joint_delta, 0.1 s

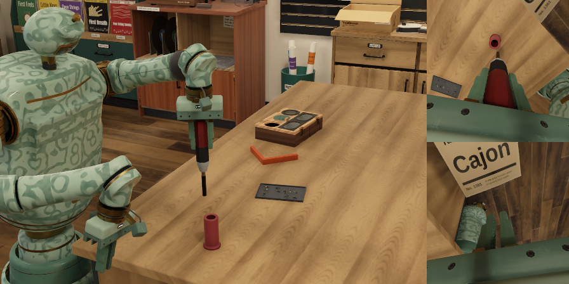R joints 93 49 -75 83 139 -143 -90, 540 -352 142, -20 -13 -97, 1 -99 13, 9. L joints 116 4 -81 61 145 -132 43, 578 18 289, 0 1 -100, -90 -45 -1, 31. Torso joints 229. Base. Camera 1282 -1177 855, -45 81 -38, 88 48 -3

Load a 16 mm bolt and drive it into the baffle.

R516425467393495487283501 L542530456555547535650487 B500500500
